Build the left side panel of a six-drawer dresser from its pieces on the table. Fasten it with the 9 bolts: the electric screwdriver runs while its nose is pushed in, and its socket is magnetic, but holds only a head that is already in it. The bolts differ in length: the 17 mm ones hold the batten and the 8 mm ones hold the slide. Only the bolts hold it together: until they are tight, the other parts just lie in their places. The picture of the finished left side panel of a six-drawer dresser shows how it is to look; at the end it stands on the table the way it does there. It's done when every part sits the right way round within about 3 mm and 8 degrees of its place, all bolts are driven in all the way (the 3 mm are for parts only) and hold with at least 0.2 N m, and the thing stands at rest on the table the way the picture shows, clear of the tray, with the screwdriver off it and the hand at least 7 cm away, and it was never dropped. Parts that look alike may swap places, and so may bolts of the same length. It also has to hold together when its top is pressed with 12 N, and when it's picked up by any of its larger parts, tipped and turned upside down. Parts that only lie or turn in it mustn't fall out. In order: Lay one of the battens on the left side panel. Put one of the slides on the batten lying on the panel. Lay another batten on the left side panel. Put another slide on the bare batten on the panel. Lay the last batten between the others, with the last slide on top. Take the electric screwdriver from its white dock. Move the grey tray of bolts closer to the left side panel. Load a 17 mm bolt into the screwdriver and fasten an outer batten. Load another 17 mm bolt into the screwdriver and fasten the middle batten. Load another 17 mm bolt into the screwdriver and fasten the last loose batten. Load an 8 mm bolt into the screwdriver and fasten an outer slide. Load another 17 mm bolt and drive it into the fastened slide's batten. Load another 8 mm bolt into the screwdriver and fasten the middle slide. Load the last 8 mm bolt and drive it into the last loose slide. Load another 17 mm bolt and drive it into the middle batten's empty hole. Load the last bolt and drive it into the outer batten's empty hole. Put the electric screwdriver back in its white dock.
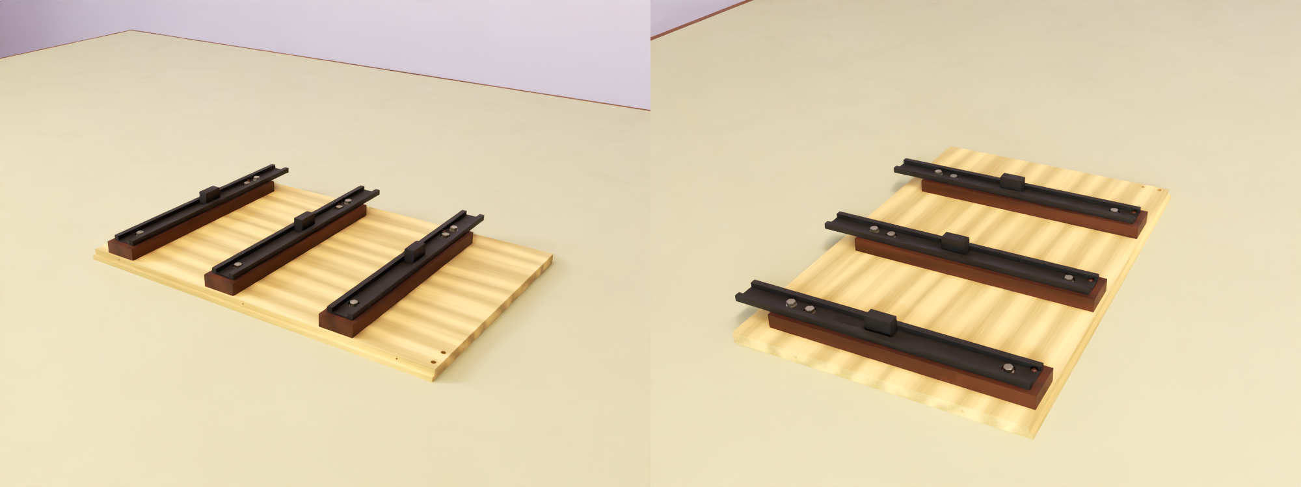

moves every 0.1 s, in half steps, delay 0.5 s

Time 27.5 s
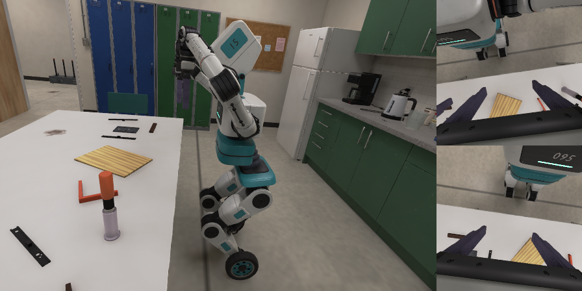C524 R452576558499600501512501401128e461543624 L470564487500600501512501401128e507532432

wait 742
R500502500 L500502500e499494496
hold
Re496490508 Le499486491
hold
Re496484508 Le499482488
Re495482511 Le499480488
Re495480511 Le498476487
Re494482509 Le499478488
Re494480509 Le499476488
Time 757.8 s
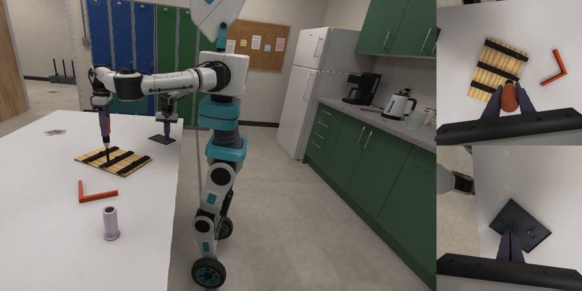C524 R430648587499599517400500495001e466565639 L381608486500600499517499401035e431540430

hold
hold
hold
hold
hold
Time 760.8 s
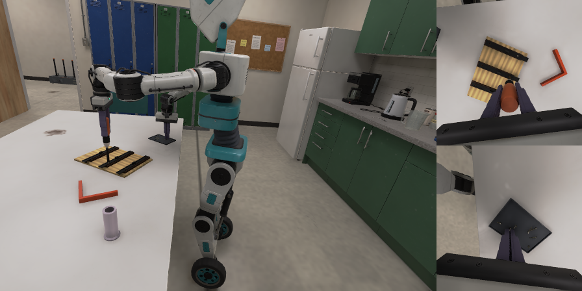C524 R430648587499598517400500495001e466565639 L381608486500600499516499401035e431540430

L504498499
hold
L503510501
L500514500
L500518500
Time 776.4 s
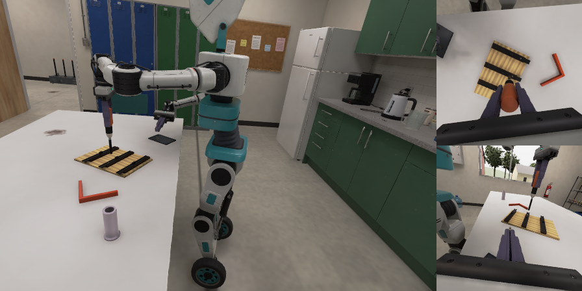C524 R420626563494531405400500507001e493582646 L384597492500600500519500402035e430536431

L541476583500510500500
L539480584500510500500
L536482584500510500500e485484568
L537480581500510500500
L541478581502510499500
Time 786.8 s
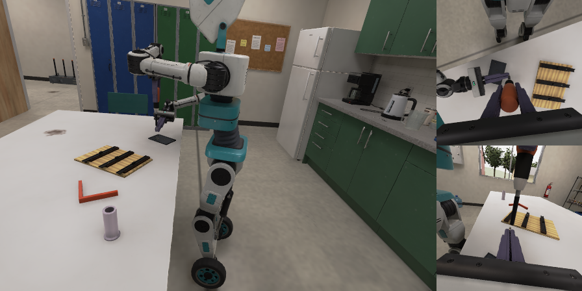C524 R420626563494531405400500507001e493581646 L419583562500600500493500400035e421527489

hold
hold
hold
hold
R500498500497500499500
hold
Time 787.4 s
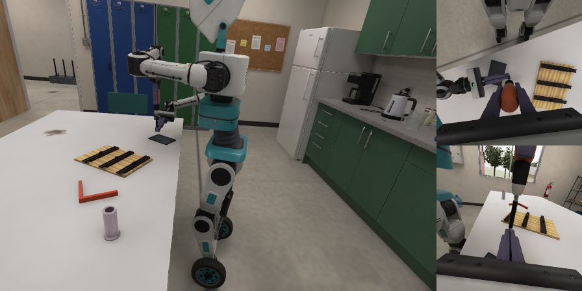C524 R420626563494531405400500507001e493581646 L419586562501600500493500400035e421529489

hold
L502500499
hold
hold
L500500500
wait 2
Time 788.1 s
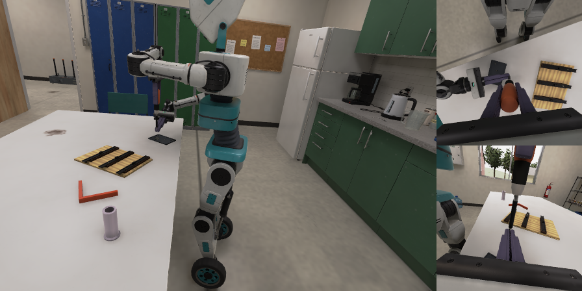C524 R420626563494531405400500507001e493582645 L419586562500600500493500400035e421529488

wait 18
L503500501
hold
L504500502
L501500502500484500500
L500500500500464500500
L499500498502486499500
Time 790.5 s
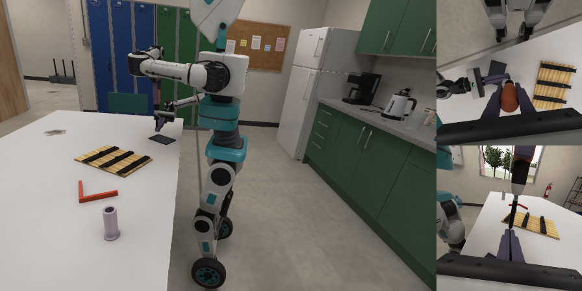C524 R420626563494531405400500507001e493582645 L419586562500600500493500400035e421529488

L497500499500528500500
L498500501500536500500
L500502500
hold
L500500500500500500500
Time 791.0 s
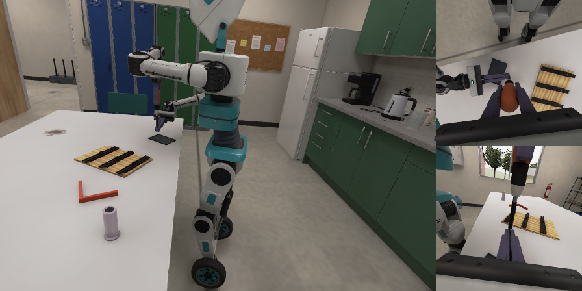C524 R420626563494530405400500507001e493582645 L420586563500600500506500400035e421529489

hold
hold
hold
hold
R501500497
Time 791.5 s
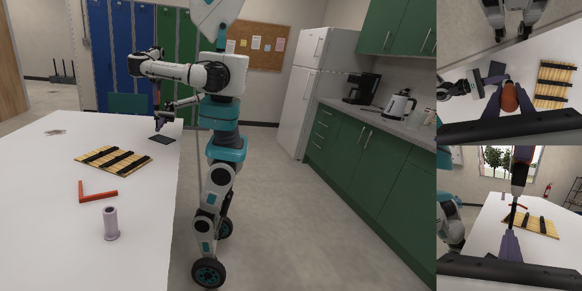C524 R420626563493530405400500507000e493582645 L419586562500600500490500401035e421529488

hold
hold
hold
hold
hold
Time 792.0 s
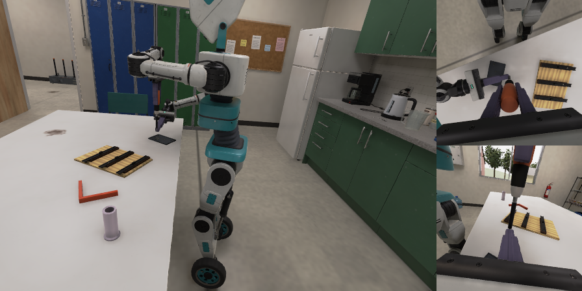C524 R420626563494530405400500507000e493582645 L419586562500600498490499401035e421529489

hold
hold
hold
hold
hold
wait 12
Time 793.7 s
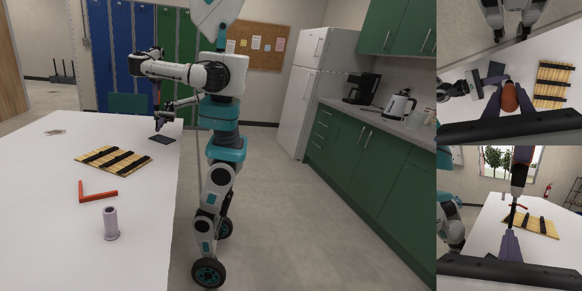C524 R420626563494530405400500507000e493582645 L419586562500600498490498401035e421529489

hold
hold
hold
hold
hold
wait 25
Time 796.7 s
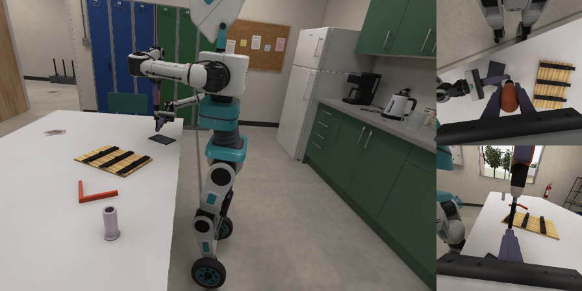C524 R420626563494530405400500507000e493582645 L419586562500600498490498401035e421529489

hold
hold
hold
hold
hold
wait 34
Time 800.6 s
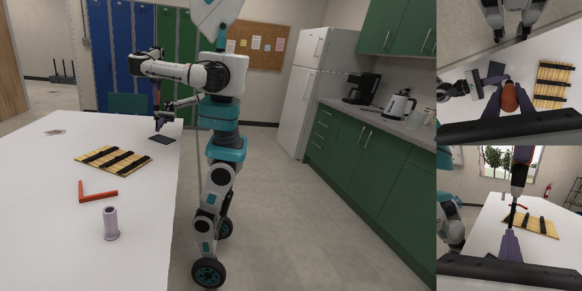C524 R420626563494530405400500507000e493582645 L419586562500600498490498401035e421529489

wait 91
R501500497500500500514
hold
hold
hold
R501500502 L499498496
R502500506 L499498491
R502498511 L495498482
R502496518502498499500 L481500464
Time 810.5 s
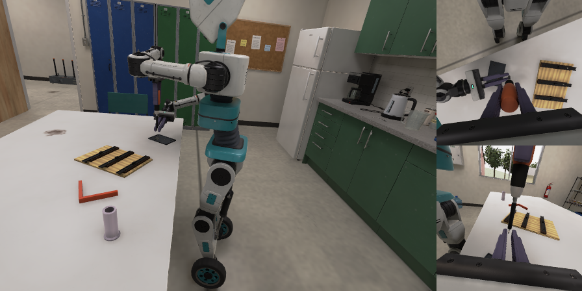C524 R420626563494530405400500507014e493582645 L419586563500600499490499401035e421529489

R504496524507496496500 L466504448
R505498526514494488500 L449510438e492502441
R507502522519488482500 L439512433
R512510518529486476500 L432510430
R517514515539486472500 L431508428
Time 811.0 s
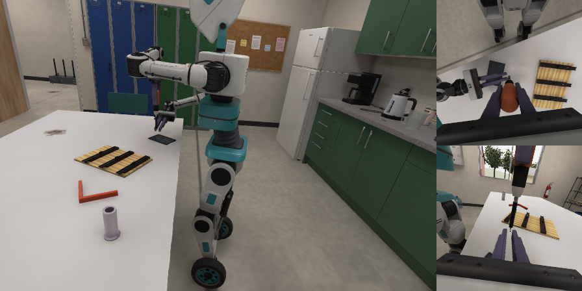C524 R420625564494530405400500507014e493581646 L418586560500600500490500401035e420530487

R518516517544488473500 L429506429
R517518518548490478500 L429506432
R515518519551496483500 L428506435
R513516520552500487503 L431508436e504496466
R512518521550504493500 L432510434
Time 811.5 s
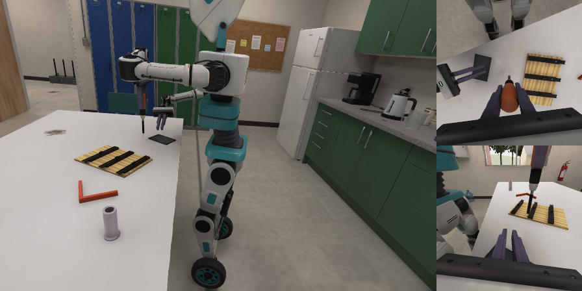C524 R423627571511551415402518498014e485573648 L401590540500600500490500401035e419532468

R510520522551508497496 L433508432
R507522522550512503500 L430508431
R504522521549514508500 L426508432
R506522523547516512500 L430508431
R504522521544518516500 L436508432
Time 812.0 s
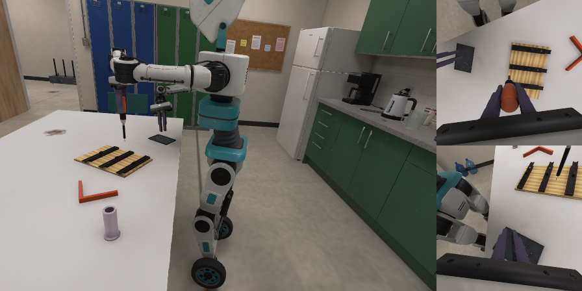C524 R426631575522579443405531507015e478566649 L384592523501600500490500401035e420532459

R501524516535516517500 L442512438e500496500
R501526512526512514500e489504488 L452518450
R501526509517508511500 L471522471
R501522504509504506500 L489526488
R501520502 L498522497
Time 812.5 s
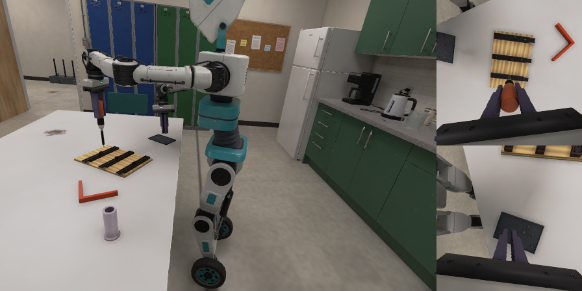C524 R428637581511598482406516531010e472561648 L365595504501600501490501401035e421533455

R498512501 L500512500
hold
L501500502
hold
L500498500
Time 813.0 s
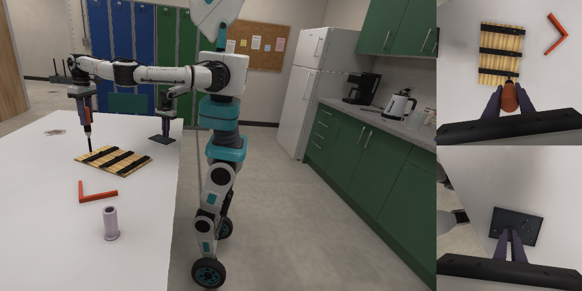C524 R428644583500600500408500540010e470563645 L356601495500600500490500401035e420534456

hold
hold
hold
hold
hold
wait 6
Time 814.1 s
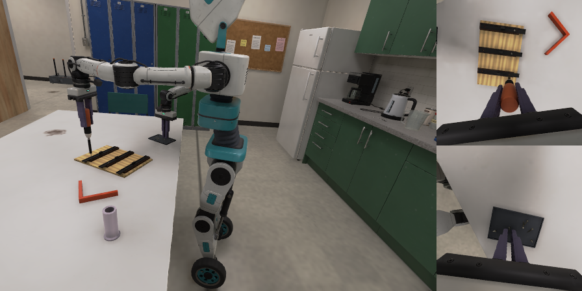C524 R428645584500600500408500540010e470563644 L356603495500600500490500401035e421535456

hold
hold
hold
hold
hold
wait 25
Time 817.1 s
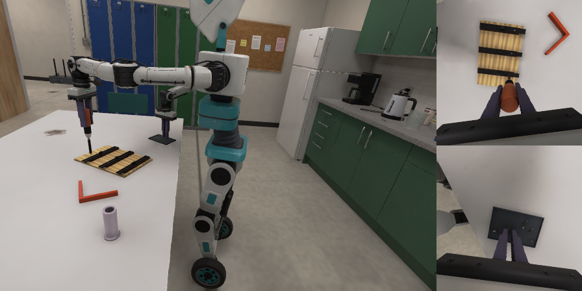C524 R428645584500600500408500540010e470563644 L356603495500600500490500401035e421535456

hold
hold
hold
hold
hold
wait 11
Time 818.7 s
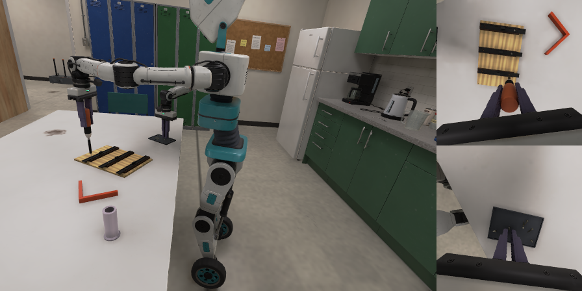C524 R428645584500600500408500540010e470563644 L356603495500600500490500401035e421535456

hold
hold
hold
hold
hold
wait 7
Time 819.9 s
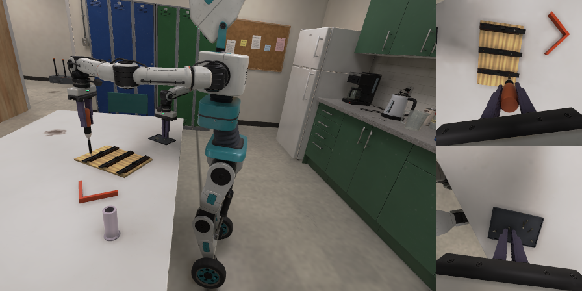C524 R428645584500600500408500540010e470563644 L356603495500600500490500401035e421535456

hold
hold
hold
hold
hold
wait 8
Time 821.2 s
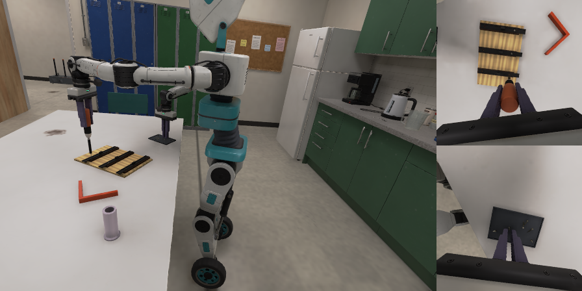C524 R428645584500600500408500540010e470563644 L356603495500600500490500401035e421535456

hold
hold
hold
hold
hold
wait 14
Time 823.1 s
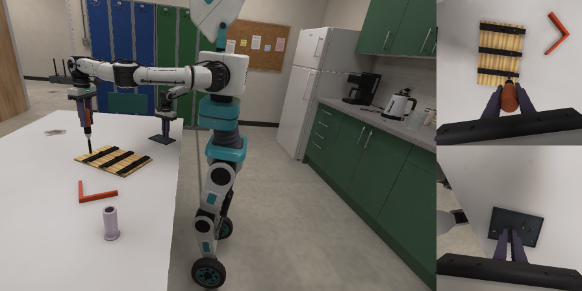C524 R428645584500600500408500540010e470563644 L356603495500600500490500401035e421535456

hold
hold
hold
hold
hold
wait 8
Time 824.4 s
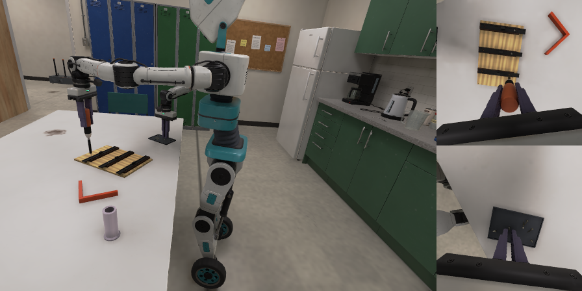C524 R428645584500600500408500540010e470563644 L356603495500600500490500401035e421535456

R501502502 L503498501
R501506502 L506502498
R501510502 L508504497
R503512501 L506504498
R503512501 L503504501
R503512501 L501506502
R500510500 L501504502
L500502500
hold
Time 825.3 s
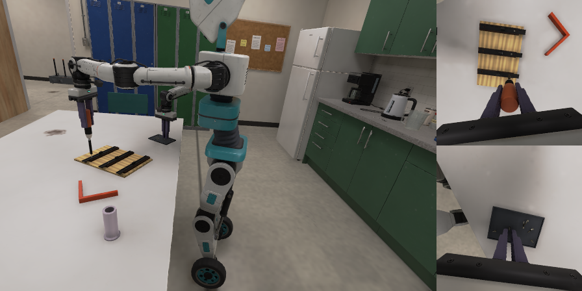C524 R428646584500600500408500540010e471564644 L357604495500600500490500401035e421536454

L500500500
hold
hold
hold
hold
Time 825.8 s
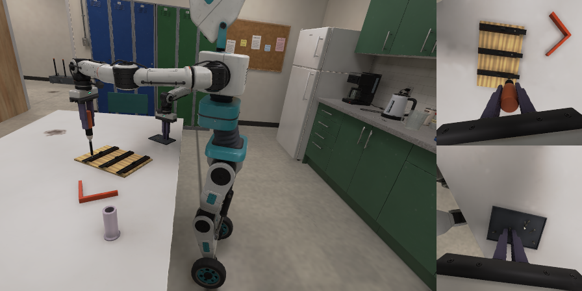C524 R428648584500600500408500540010e471565644 L357605495500600500490500401035e421536454

hold
hold
hold
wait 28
R500506500500500500490 L500500500
L500504500
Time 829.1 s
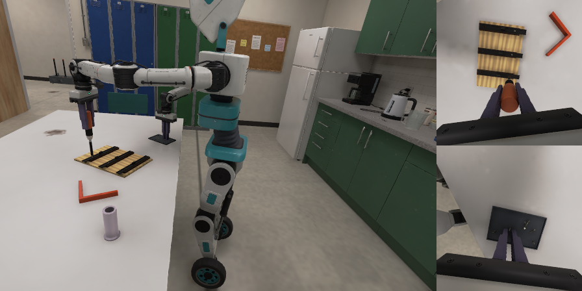C524 R428648584501600500408501540010e471565644 L358605495500600500490500401035e421537454

L500508500
L500510500
R502506499 L500512500
L500512500
L498516501
L498518501
L498518501
hold
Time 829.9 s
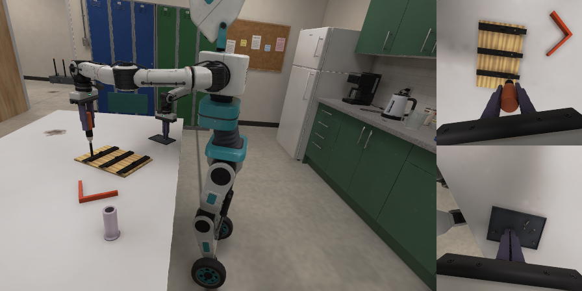C524 R428648584500600500408500540002e471565644 L358607495500600500490500401035e421537454

hold
hold
hold
hold
hold
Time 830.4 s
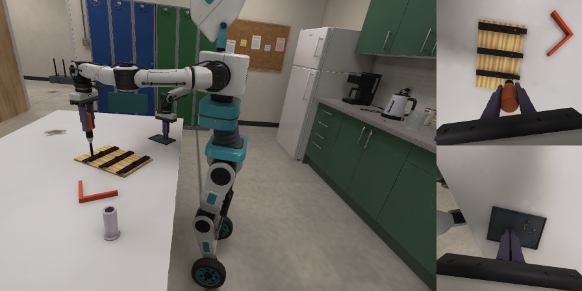C524 R428648584500600500408500540001e471565644 L358608495500600500490500401035e421538455

hold
hold
hold
hold
hold
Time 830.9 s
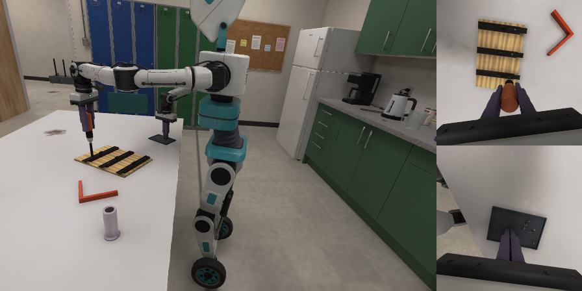C524 R428648584500600500408500540001e471565644 L357608495500600500490500401035e421538455

hold
hold
hold
hold
hold
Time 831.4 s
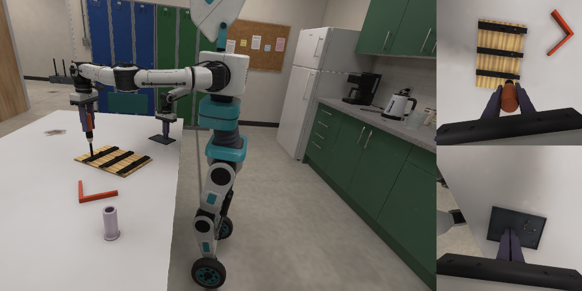C524 R428648584500600500408500540001e471565644 L357608495500600500490500401035e421538455

L500512500
hold
hold
hold
hold
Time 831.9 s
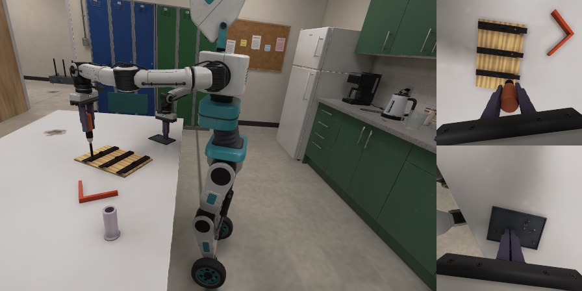C524 R428648584500600500408500540001e471565644 L357608495500600500490500401035e421538454

hold
hold
hold
hold
hold
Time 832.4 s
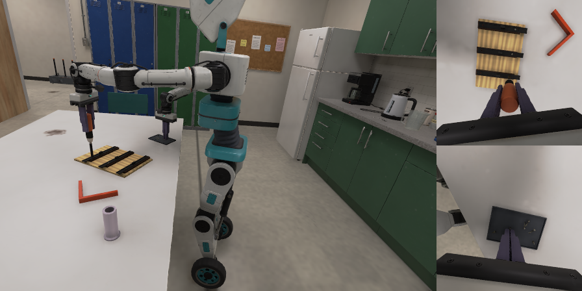C524 R428648584500600500408500540001e471565644 L357608495500600500490500401035e421538454

hold
hold
hold
hold
hold
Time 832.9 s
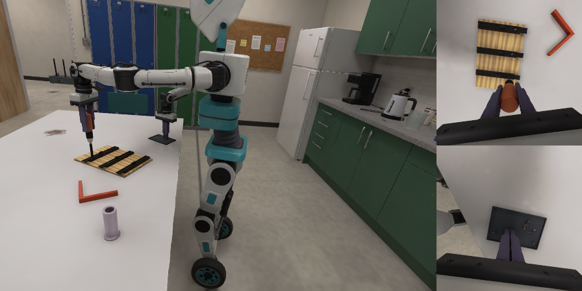C524 R428648584500600500408500540001e471565644 L357609495500600500490500401035e421538454

hold
hold
hold
hold
hold
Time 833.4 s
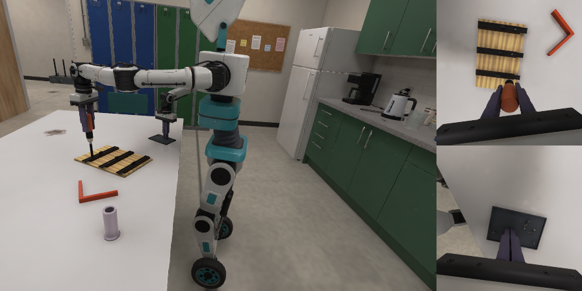C524 R428648584500600500408500540001e471565644 L357609495500600500490500401035e421538454

hold
hold
hold
R502504499
R502498499 L500510500
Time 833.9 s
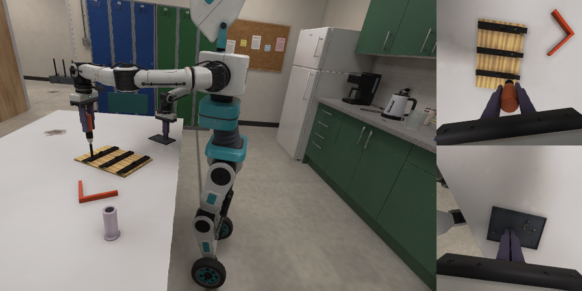C524 R428648584500600500408500540001e471565644 L357609495500600500490500401035e421538454

R501488497 L500512500
R498472497494496494500 L500514500
R498464494487490487500 L500516500
R497464488474484479500
R497464478462476472500
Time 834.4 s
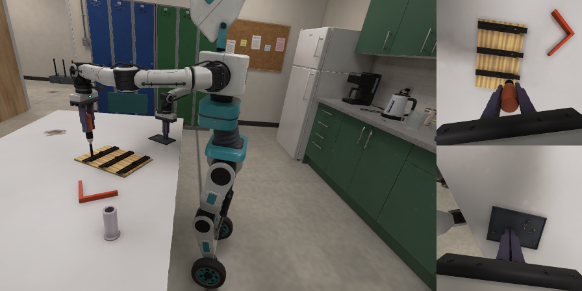C524 R428648584500600500408500540001e471565644 L357609495500600500490500401035e421538454

R496466469452474474500
R496468464445476479500
R496470464441482487500
R493472464436488494500
R491474465436494504500
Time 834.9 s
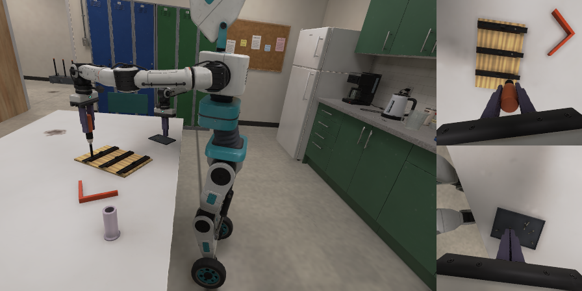C524 R428641582510599490406512533001e470562645 L357609495500600500490500401035e421539455

R488476467436500512500
R485480467438508519500
R481482467440516525500
R480486473448524530500
R478490478456530532500
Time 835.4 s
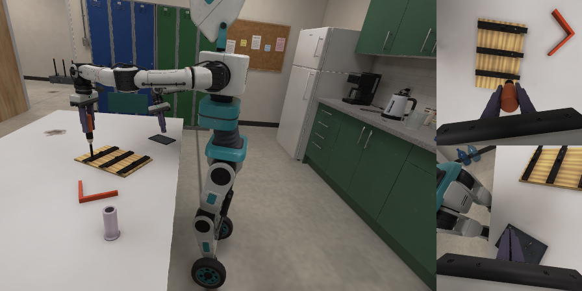C524 R427632573531579447407537500001e471565644 L357609495500600500490500401035e421539455

R483494485469526525500
R487498492482518517500
R494498494492508510500
R498500497
hold
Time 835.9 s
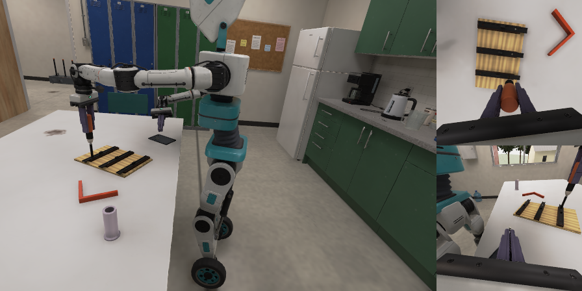C524 R423626565512542410401514493001e485577645 L357609495500600500490500401035e421539455

hold
hold
hold
hold
hold
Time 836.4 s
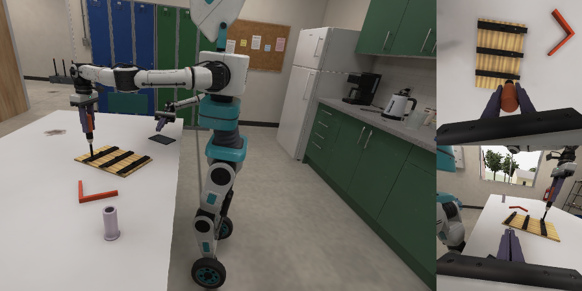C524 R421625563494527404400499507001e494582645 L357609495500600500490500401035e421539455

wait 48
L500510500500498500500
L500508500
L500504500500496500500
L502494499500494500500
L500478500500494500500
L501460502500496500500
L509440511
L522442526
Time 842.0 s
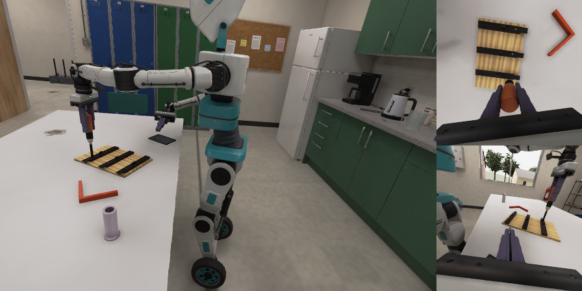C524 R421625563494527404400500506001e493582645 L357609495500600500491500400035e421539455

L537454545
L551468559
L560476568e498488504
L563480569
L564482571
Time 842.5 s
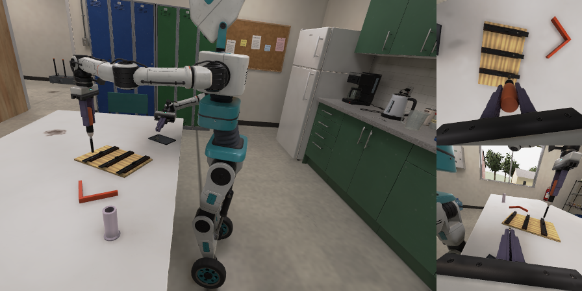C524 R421625563494527404400500506001e493582645 L359600496500600500495500400035e421535454

L565480572
L567478568
L566476567500502500500
L560476568
L558476572e495484544
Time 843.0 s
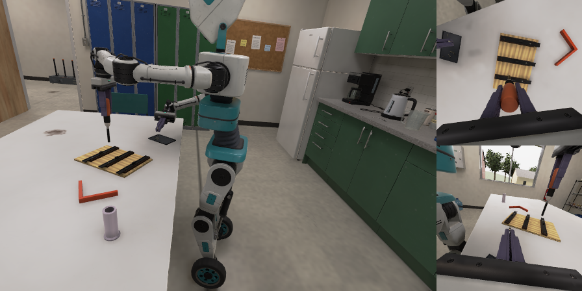C524 R421626563494527404400500506001e494583645 L373592513499600500495500400035e421532455

L559478571
L563480569
L567482568
L567482568
L562486564
